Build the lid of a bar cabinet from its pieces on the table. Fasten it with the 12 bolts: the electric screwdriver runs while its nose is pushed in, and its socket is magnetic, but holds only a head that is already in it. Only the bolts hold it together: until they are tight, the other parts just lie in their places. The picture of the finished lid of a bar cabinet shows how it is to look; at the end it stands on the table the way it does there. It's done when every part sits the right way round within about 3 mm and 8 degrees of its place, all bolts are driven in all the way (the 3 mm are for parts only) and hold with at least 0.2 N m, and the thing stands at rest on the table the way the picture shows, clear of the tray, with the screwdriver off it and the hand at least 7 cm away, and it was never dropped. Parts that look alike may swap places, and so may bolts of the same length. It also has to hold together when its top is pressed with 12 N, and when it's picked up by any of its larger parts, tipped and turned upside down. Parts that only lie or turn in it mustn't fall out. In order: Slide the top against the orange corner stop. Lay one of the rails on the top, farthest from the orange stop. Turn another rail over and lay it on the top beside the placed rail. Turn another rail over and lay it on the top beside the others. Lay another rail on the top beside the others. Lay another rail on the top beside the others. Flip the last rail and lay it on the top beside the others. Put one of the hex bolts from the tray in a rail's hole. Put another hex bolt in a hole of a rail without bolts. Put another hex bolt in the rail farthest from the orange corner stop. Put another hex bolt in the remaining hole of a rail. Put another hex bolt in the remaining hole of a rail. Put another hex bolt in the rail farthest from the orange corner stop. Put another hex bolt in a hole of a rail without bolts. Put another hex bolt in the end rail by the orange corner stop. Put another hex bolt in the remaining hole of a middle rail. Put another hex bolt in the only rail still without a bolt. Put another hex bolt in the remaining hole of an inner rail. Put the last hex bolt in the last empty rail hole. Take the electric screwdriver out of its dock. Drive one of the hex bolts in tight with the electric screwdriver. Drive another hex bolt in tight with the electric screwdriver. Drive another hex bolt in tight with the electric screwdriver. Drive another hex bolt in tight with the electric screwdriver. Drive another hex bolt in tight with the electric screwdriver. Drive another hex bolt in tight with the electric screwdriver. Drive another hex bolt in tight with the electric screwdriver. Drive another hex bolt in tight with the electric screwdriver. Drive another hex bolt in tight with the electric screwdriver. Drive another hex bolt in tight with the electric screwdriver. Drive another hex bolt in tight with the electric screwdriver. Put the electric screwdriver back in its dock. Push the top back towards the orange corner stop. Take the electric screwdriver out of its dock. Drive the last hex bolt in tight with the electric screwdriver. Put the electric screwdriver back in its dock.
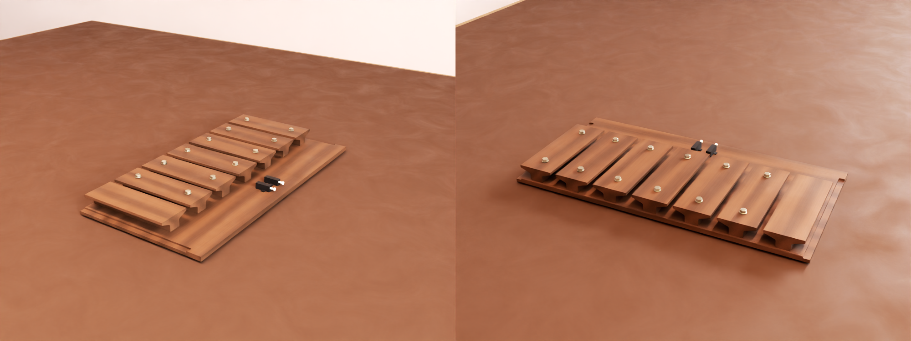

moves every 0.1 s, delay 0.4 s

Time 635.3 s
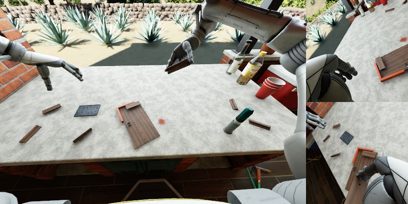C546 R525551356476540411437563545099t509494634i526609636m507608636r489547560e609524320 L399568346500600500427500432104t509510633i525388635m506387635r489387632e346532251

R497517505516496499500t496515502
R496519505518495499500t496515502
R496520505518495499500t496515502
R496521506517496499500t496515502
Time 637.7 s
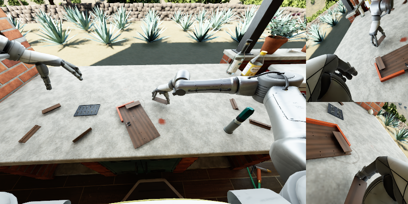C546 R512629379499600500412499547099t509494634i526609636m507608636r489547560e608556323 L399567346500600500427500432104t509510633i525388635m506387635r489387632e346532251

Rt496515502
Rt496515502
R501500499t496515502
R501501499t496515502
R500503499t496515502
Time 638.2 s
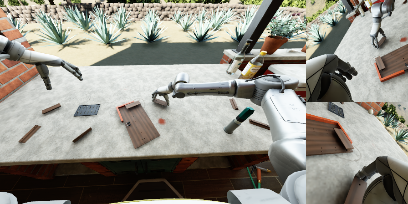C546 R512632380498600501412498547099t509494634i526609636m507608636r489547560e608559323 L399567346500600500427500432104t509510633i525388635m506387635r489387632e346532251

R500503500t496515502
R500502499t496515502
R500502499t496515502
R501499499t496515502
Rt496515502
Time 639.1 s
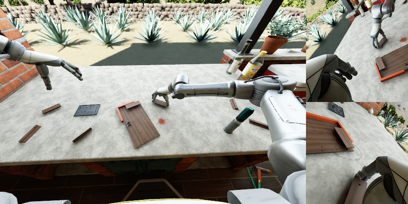C546 R512633380498600501412498547099t509494634i526609636m507608636r489547560e608560323 L399567346500600500427500432104t509510633i525388635m506387635r489387632e346532252

Rt496515502
Rt496515502
Rt496515502m500494500
Rt496512502i499501500m500495500
Rt495500499i499511495m500503497r499497509
Rt496484493i499525485m500514492r498506538
Rt496471484i500529479m499528482r497545558
Rt497472484i500520482m499528481r494591538
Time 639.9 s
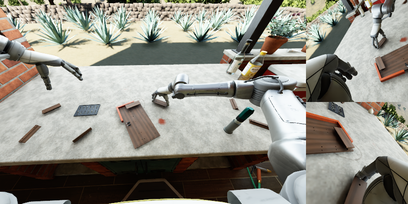C546 R512633380498600501412498547099t509494634i526609636m507608636r489547560e608560323 L399567346500600500427500432104t509510633i525388635m506387635r489387632e346532252

Rt499485488r501586507
Ri500504495m500508493
Rt500497497r504515491
Rt500498498m500501499r502505496
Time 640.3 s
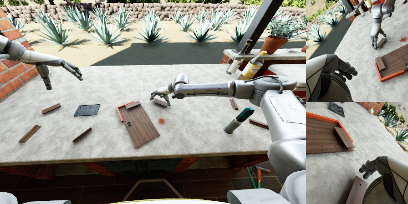C546 R512633380498600501412498547104t507477628i525632623m507624626r487555603e608560323 L399567346500600500427500432104t509510633i525388635m506387635r489387632e346532251

hold
hold
hold
hold
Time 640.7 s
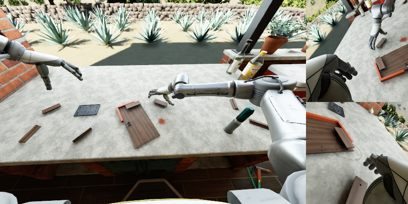C546 R512633380498600501412498547104t506462616i525642612m506643612r488641610e608560323 L399567346500600500427500432104t509510633i525388635m506387635r489387632e346532251

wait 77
R501498499t500501500i499498502m500498502r500498502
R501493499t500504503i499495506m500494506r500494506
R501486499t501507505i500492508m500491508r500491508
R501477499500499500500t501508508i500490509m500490509r500490509
R500473500t501511509i500489509m500490509r500490509
R500486501500499499500t501511506i500489508m500490508r500490508
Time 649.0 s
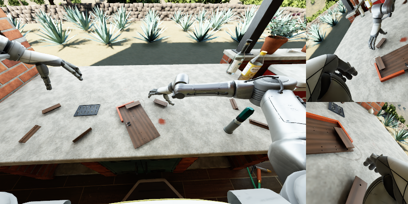C546 R512633380498600501412498547104t506462615i525641613m506641613r489642610e608560323 L399567346500600500427500432104t509510633i525388635m506387635r489387632e346532251

R500502501500498499500t501511505i500489508m500489508r500489508
R501509501t501507503i500489507m500489507r500489507
R501510500i500489506m500489506r500492505
Rt500502500i500495503m500495503r500494503
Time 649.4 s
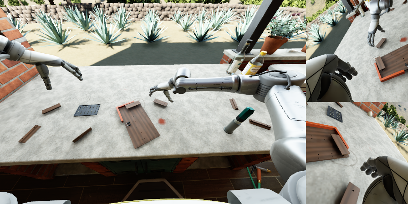C546 R512624380499600501411498546104t507473625i525628625m506629625r489629621e608555324 L399567346500600500427500432104t509510633i525388635m506387635r489387632e346532252

R501501498t500503501i500496502m500496502r500496502
Rt501506503i500498501
hold
Rt501505503i500501500
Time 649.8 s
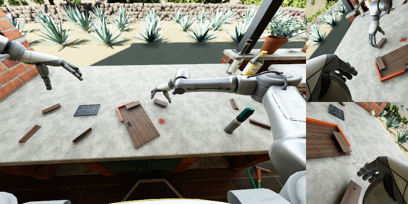C546 R512628380500600500411499545104t508482629i525615634m506615634r489617630e607556324 L399567346500600500427500432104t509510633i525388635m506387635r489387632e346532251

Ri500501500
Rt500501501r499488501
Ri501499500r498455493
Rr499438468
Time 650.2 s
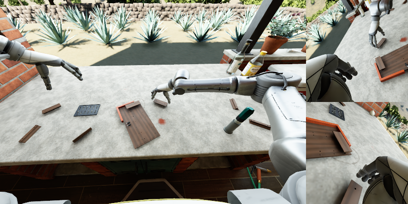C546 R512628380499600501411499545104t509488632i525613635m506612635r489614631e607556324 L399567346500600500427500432104t509510633i525388635m506387635r489387632e346532251

Rr501450444
Rr501478452
Rr501496476
Rr501500493
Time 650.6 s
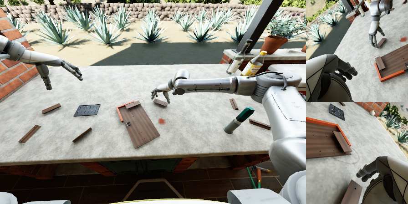C546 R512628380499600501411499545104t509490633i525612635m506612635r487579628e607556324 L399567346500600500427500432104t509510633i525388635m506387635r489387632e346532251

hold
Rr500500499
hold
hold
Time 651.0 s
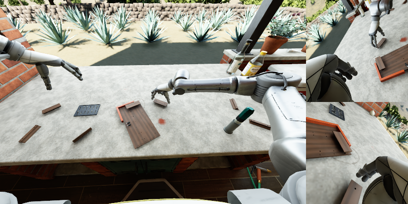C546 R512628380499600501411499545104t509490633i526612634m506612635r489543573e607556324 L399567346500600500427500432104t509510633i525388635m506387635r489387632e346532251

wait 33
R501500499
R501503500
R500506500
R500510499
R501511498501500501500
R501507498
R501503499
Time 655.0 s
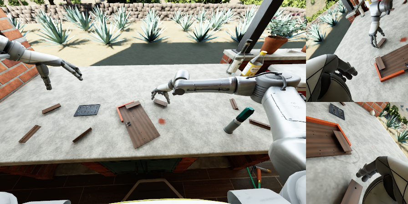C546 R512629381499600501411499545104t509490633i526612634m506612635r489543572e607557324 L399567346500600500427500432104t509510633i525388635m506387635r489387632e346532252

R501502499
R501502499
R501502499
hold
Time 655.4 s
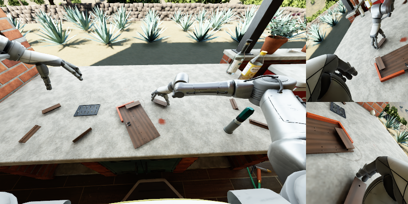C546 R512633380499600501411498545104t509490633i526612634m506612635r489543572e607560324 L399567346500600500427500432104t509510633i525388635m506387635r489387632e346532251

hold
Rt501504501i500496501m501499500
Rt501506501i500494501m501496500
Rm500495500
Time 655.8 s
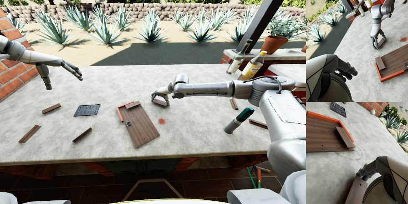C546 R512634380499600501411498545104t509490633i526612634m506612635r489543572e607561324 L399567346500600500427500432104t509510633i525388635m506387635r489387632e346532251

Rt500502501i500498501m499500500
Rt500508502i500496501m500499500r500500498
Rt500515503i499493502m500496501r500500497
Rt500518503i499491502m500493501r500500497
Rt500516502r500500497
Rt500515502r500500497
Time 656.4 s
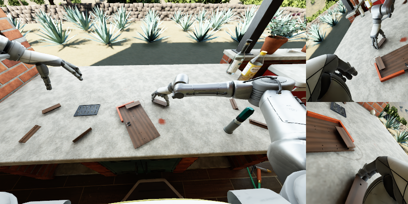C546 R512634380499600501411498545102t509492633i526609635m507609635r489543572e607561324 L399567346500600500427500432104t509510633i525388635m506387635r489387632e346532251

R501498499t500515502r500500497
R501496499t500515502r500501497
R501492499t500515502r500501497
R501489499t500515502r500501497
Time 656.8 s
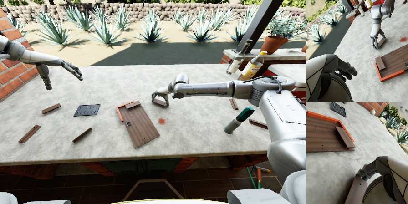C546 R512634380499600501411498545099t509494634i526609635m507609636r489543568e607561324 L399567346500600500427500432104t509510633i525388635m506387635r489387632e346532252

R501488499t500515502r500501497
R501489498t500514502
R501492499t500514502r500501498
Rt499514502r500502499
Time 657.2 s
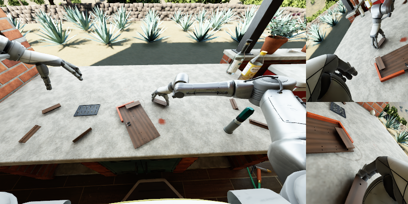C546 R512632380499600501411498545099t509494634i526609635m507609636r489544564e607560324 L399567346500600500427500432104t509510633i525388635m506387635r489387632e346532251

R501498499t499514502
Rt499514502
Rt499514502
Rt499514502
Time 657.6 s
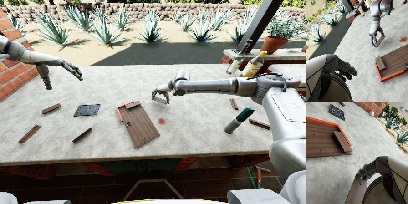C546 R512628380499600501411498545099t509495634i526609635m507609636r489545561e608557323 L399567346500600500427500432104t509510633i525388635m506387635r489387632e346532252

Rt499514502
Rt499514502
Rt499514502
Rt499514502
Rt499514502
Rt499514502
Rt499514502
Rt499514502
Rt499514502
Rt499514502
Rt499514502
Rt499514502
Rt499514502
Rt499514502
Rt499514502
Rt499514502i500491502
Rt499514502
Rt499514502
Rt499514502
Rt499514502
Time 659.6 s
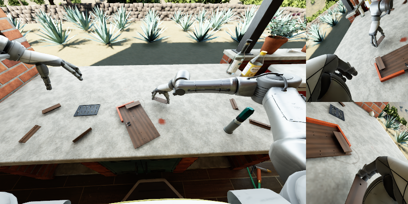C546 R512628380499600501411498545098t509494634i526609635m507609636r489547560e608557323 L399567346500600500427500432104t509510633i525388635m506387635r489387632e346532251

Rt499514502
Rt499514502
Rt499514502
Rt499514502
Rt499514502
Rt499514502i499491502
Rt499514502
Rt499514502
Rt499515502
Rt499515502
Rt499515502
Rt499514502
Rt499514502
Rt499515502
Rt499515502
Rt499514502
Rt499514502
Rt499515502
Rt499515502m500494500
Rt499514502
Rt499514502
Rt499515502
Rt499515502
Rt499515502
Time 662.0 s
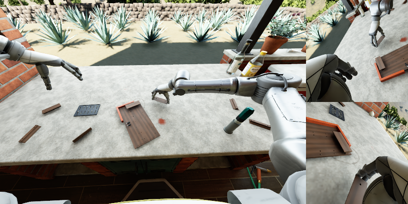C546 R512628380499600501411498545098t509494634i526609636m507609636r489547560e608557323 L399567346500600500427500432104t509510633i525388635m506387635r489387632e346532251

R500498499t499515502
R500493499t499515502e497493502
R499488497500499500500t499515502 Le500503503
R497485489500496500500t499515502
R495487479500491500500t499515502
R492487470500486500500t499515502
R490492462499483500500t499515502e500489501
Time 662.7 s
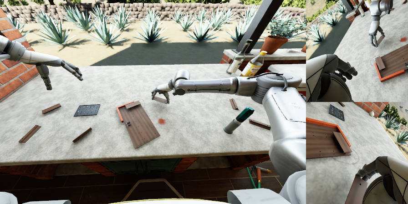C546 R512628380499600501411498545098t509494634i526609636m507609636r489547560e608557323 L399568346500600500427500432104t509510633i525388635m506387635r489387632e346532251

R488493459499482500500t499515502 Le500503503
R487493459499481500500t499514502
R487493458499481500500t499514502
R488496456499481500500t499515502
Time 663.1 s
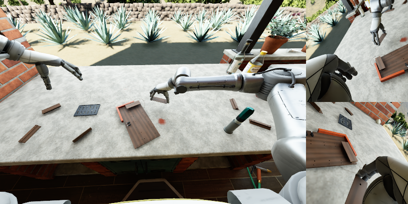C546 R509621372499600501406498533098t509494634i526609636m507609636r489547560e609552323 L399567346500600500427500432104t509510633i525388635m506387635r489387632e346532251

R488497456499481500500t499515502
R487499455499481500500t499515502
R488501456499480500500t499514502
R488501457499481500500t499514502
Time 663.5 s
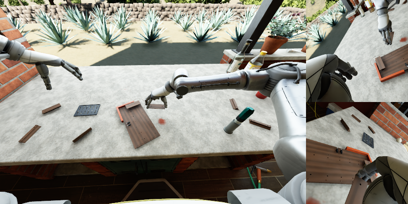C546 R504619355498600501400498506098t509494634i526609636m507609636r489547560e609548324 L399567346500600500427500432104t509510633i525388635m506387635r489387632e346532252

R489502459499482499500t499515502
R490506463499484500500t499515502e483504509
R492513473499488500500t499514502 Le500502503
R495517484500492500500t499514502
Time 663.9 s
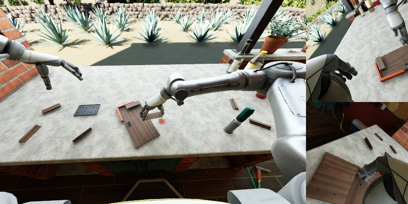C546 R499618338499600500402499481098t509494634i526609636m507609636r489547560e606548325 L399567346500600500427500432104t509510633i525388635m506387635r489387632e346532252

R499516493t499514502
R501513497t499515502
R501506499t499515502
Rt499514502
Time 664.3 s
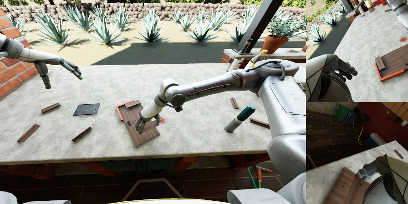C546 R494620321499600499411499455098t509494634i526609636m507609636r489547560e600549329 L399566346501600500427500432104t509510633i525388635m506387635r489387632e347532252

Rt499514502
Rt499514502
Rt499514502
Rt499514502
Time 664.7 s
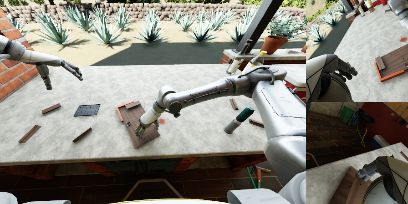C546 R494627319499600499412499452098t509494634i526609636m507609636r489547560e598554329 L399567346500600500427500432104t509510633i525388635m506387635r489387632e346532252

Rt499514502
Rt499514502
Rt499514502
Rt499514502
Rt499514502
Rt499514502
Rt499514502
Rt499514502
Rt499514502
Rt499514502
Rt499514502
Rt499514502
Rt499514502
Rt499514502
Rt499514502
Rt499514502
Rt499514502
Rt499514502
Rt499514502
Rt499514502
Rt499514502
Rt499514502
Rt499514502
Rt499514502
Rt499514502
Rt499514502
Rt499514502
Rt499514502
Rt499514502
Rt499514502
Rt499514502
Rt499514502
Rt499514502
Rt499514502i499492501
Rt499514502
Rt499514502
Rt499514502i499492502
Rt499514502
Rt499514502
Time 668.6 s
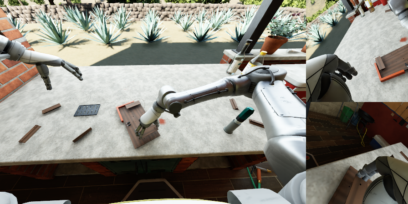C546 R494627319499600499412499452098t509494634i526609635m507609636r489547560e599554329 L399567346500600500427500432104t509510633i525388635m506387635r489387632e347532252

Rt499514502
Rt499514502
Rt499514502
Rt499514502
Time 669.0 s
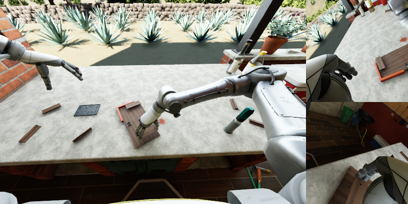C546 R494627319499600499412499452098t509494634i526609635m507609636r489547560e599554329 L399567346500600500427500432104t509510633i525388635m506387635r489387632e347532252

Rt499514502
Rt499514502
Rt499514502
Rt499514502
Rt499514502
Rt499514502
Rt499514502
Rt499514502
Rt499514502
Rt499514502
Rt499514502
Rt499514502
Rt499514502
Rt499514502
Rt499514502
Rt499514502
Rt499514502
Rt499514502
Rt499514502
Rt499514502
Rt499514502
Rt499514502
Rt499514502
Rt499514502
Rt499514502
Rt499514502
Rt499514502
Rt499514502
Rt499514502
Rt499514502
Rt499514502
Rt499514502
Rt499514502
Rt499514502
Rt499514502
Rt498514502
R502499497t498514502
R503500494500501501500t498514502
R504503491501502501500t498514502
R504505490t498514502m500494501
R503505493t498514502
R502505497t498514502
R501504499t498514502
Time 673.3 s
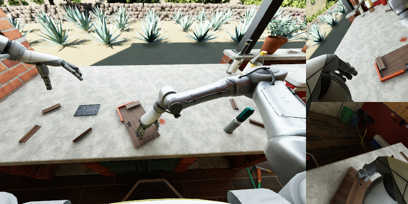C546 R494627318499600499412498453098t509494634i526609635m507609636r489547560e599554329 L399567346500600500427500432104t509510633i525388635m506387635r489387632e347532252

R500503499t498514502
Rt498514502
R501501499t498514502
Rt498514502
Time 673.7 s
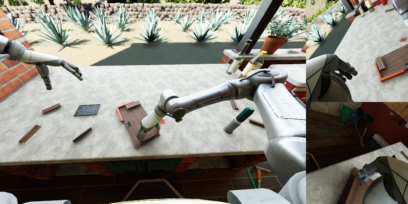C546 R495630316498600500411499454098t509494634i526608635m507609636r489547560e601556328 L399567346500600500427500432104t509510633i525388635m506387635r489387632e346532252

R501501499t498514502
Rt498514502
R501501499t498514502
Rt498514502
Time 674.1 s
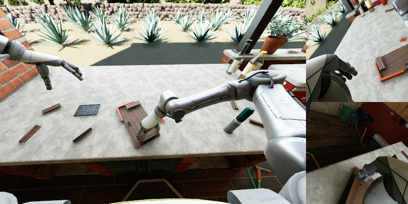C546 R495631316498600500411499454098t509494634i526608635m507609636r489547560e601557328 L399567346500600500427500432104t509510633i525388635m506387635r489387632e347532252

R500501499t498514502
Rt498514502
R501500500t500515502
R501500500t500514502i500494501m500496500
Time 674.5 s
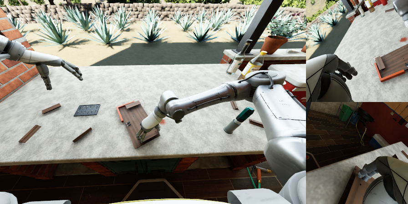C546 R495631316498600500411499454098t509494634i526608635m507609636r489547560e601558328 L399567346500600500427500432104t509510633i525388635m506387635r489387632e347532252

Rt500513501
Rt500512501
Rt500512501i499493501
Rt500511501
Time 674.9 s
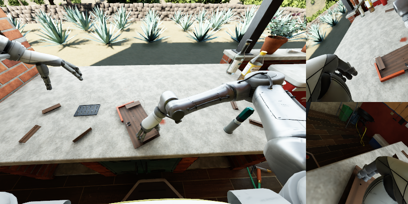C546 R495632316498600500411499454092t510497635i525606636m507606636r489547560e600558328 L399567346500600500427500432104t509510633i525388635m506387635r489387632e346532252

Rt500511501i499494501
Rt500510501m500497500
Rt500508501i500495501m500498500
Rt499507501i500496501
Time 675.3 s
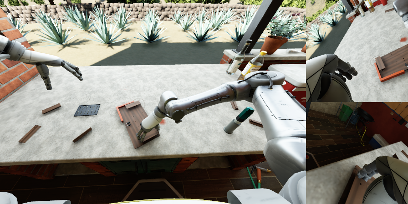C546 R495632316498600500411499454092t510498634i526606636m507606636r489547560e600558328 L399567346500600500427500432104t509510633i525388635m506387635r489387632e346532252

Rt499506501m500498500
Rt499506501i499496501m500499500
Rt500506501
Rt500507501m500498500
Rt500509501i500495501m499497500
Rt500509501
Rt500508501m500497500
Rt500503500i500498500m500499500
R500500499t500499500i499500500m500501500
Ri500501500
Rt500500501i500501500m500501500
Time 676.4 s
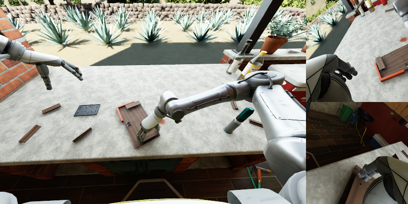C546 R495632316498600500411499454093t510498634i526606636m507607636r489547560e600558328 L399567346500600500427500432104t509510633i525388635m506387635r489387632e346532252

Rt500500501i500501500m500502500
Rt500499500i500502500m500503500
Rt500498499i500502500m500505500
hold
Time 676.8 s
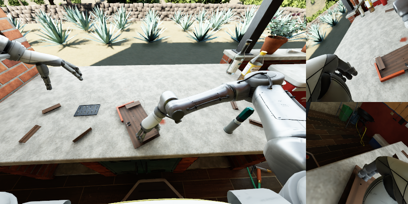C546 R495632316498600500411499454096t510495634i525607636m507607636r489547560e600558328 L399567346500600500427500432104t509510633i525388635m506387635r489387632e346532252

Rm500503500
Rm500501500
Rm500499500
hold
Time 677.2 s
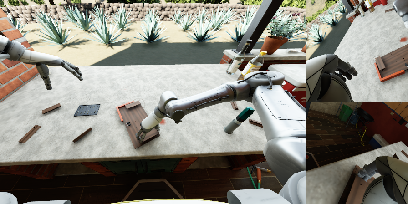C546 R495632316498600500411499454099t509494634i526610636m507609636r489547560e600558328 L399567346500600500427500432104t509510633i525388635m506387635r489387632e346532252

hold
R501499499
hold
Rt500499500i500501500r500499502
hold
Rt500499500r500498505
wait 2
R500499498i500502499
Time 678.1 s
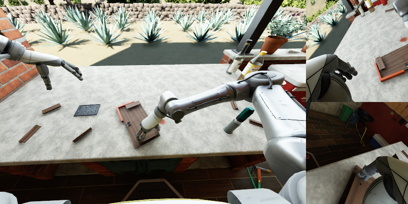C546 R495632316498600500411499454103t509492633i526611635m507612636r489547561e600558328 L399567346500600500427500432104t509510633i525388635m506387635r489387632e347532252

hold
R500499499499501503500
R501498499498501505500i500504499
R502496499497500506500
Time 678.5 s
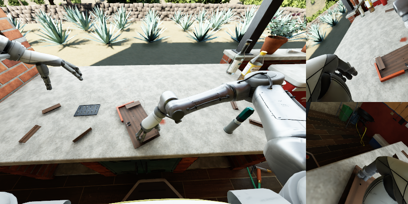C546 R495632316498600500411499454103t509491633i526610636m507612636r489545566e600558328 L399567346500600500427500432104t509510633i525388635m506387635r489387632e347532252

R503496499496499507500
R504497501497500505500i500501500
R504497502499500503500
R503496501m500501500r500499502
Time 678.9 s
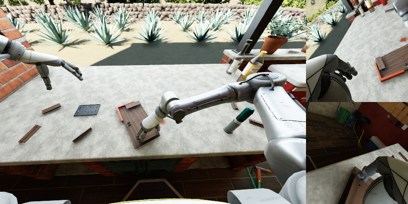C546 R494631316494600498411493454104t509490633i525610636m507612636r489545566e602559327 L399567346500600500427500432104t509510633i525388635m506387635r489387632e347532252

R503494500t500499500r500499504
R503490499r500499504
R502487499r500500503
R501486499
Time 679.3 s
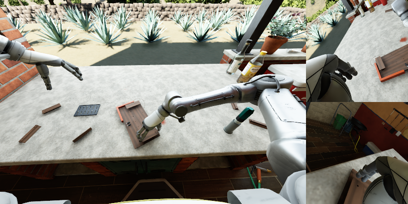C546 R495630316487599495412486454104t509491633i526612635m507612636r489545566e606560325 L399567346500600500427500432104t509510633i525388635m506387635r489387632e346532252

R500488499
R500493499
R501497499
hold
